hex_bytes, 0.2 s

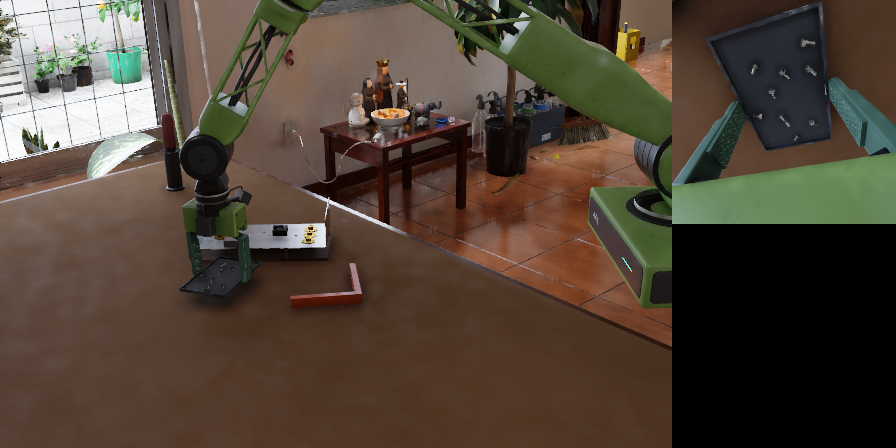R -250 685 1397, 0 100 0, 92 0 -38, 96. Base. Camera 725, -2 39 92, 100 4 0

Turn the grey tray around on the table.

7FE80E7CC80080099A2C9800800800
